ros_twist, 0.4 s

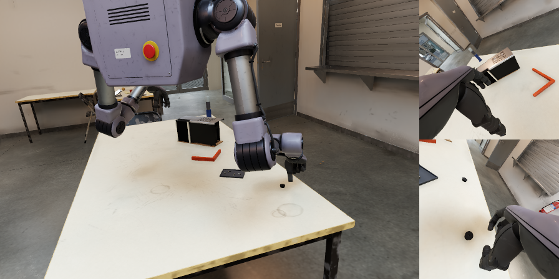R 372 -339 49, -1 -2 -100, 100 1 -1, 20, tips 16 22 109, 23 71 109, 5 44 74, -11 40 66, -27 37 60. L 481 330 312, 0 0 -100, -100 0 0, 90, tips 15 6 125, 25 -99 126, 5 -99 125, -15 -99 121, -38 -94 107. Base. Camera -664 -458 591, 86 40 -33, 39 -92 -7

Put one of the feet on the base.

right_twist: {linear: {x: 0.004, y: 0.042, z: -0.043}, angular: {x: 0.00, y: 0.00, z: 0.00}}
right_gripper: {position: 0.020}
right_thumb: {thumb_x: 0.000, thumb_y: 0.000, thumb_z: 0.000}
right_index: {index_x: 0.000, index_y: 0.000, index_z: 0.000}
right_middle: {middle_x: 0.000, middle_y: 0.000, middle_z: 0.000}
right_ring: {ring_x: 0.000, ring_y: 0.000, ring_z: 0.000}
right_little: {little_x: 0.000, little_y: 0.000, little_z: 0.000}
left_twist: {linear: {x: 0.000, y: 0.000, z: 0.000}, angular: {x: 0.00, y: 0.00, z: 0.00}}
left_gripper: {position: 0.090}
left_thumb: {thumb_x: 0.000, thumb_y: 0.000, thumb_z: 0.000}
left_index: {index_x: 0.000, index_y: 0.000, index_z: 0.000}
left_middle: {middle_x: 0.000, middle_y: 0.000, middle_z: 0.000}
left_ring: {ring_x: 0.000, ring_y: 0.000, ring_z: 0.000}
left_little: {little_x: 0.000, little_y: 0.000, little_z: 0.000}
cmd_vel: {linear: {x: 0.000, y: 0.000}, angular: {z: 0.000}}
